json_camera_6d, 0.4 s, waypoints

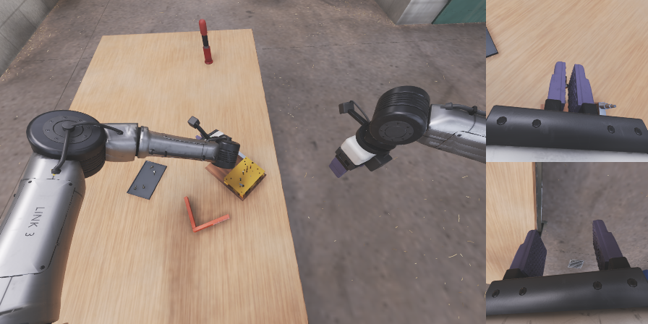R 261 4 472, 0 47 88, 90 -38 20, 60. L -145 -80 675, -55 -32 77, 76 -57 31, 8. Base. Head 2 62. Camera 705, 0 -47 -88
{"right": {"position": [0.261, 0.004, 0.472], "rotation": [-0.427, -0.800, 0.422, 0.904, -0.376, 0.204], "gripper": 0.060}, "left": {"position": [-0.145, -0.080, 0.675], "rotation": [-0.340, -0.757, -0.558, 0.764, -0.568, 0.306], "gripper": 0.008}, "base": [0.000, 0.000, 0.000], "head": [0.035, 1.083]}

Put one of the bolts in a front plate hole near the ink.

{"right": {"position": [0.260, 0.004, 0.472], "rotation": [-0.427, -0.799, 0.424, 0.904, -0.375, 0.205], "gripper": 0.060}, "left": {"position": [-0.146, -0.080, 0.675], "rotation": [-0.339, -0.757, -0.558, 0.765, -0.567, 0.304], "gripper": 0.000}, "base": [0.000, 0.000, -0.028], "head": [0.032, 1.082]}
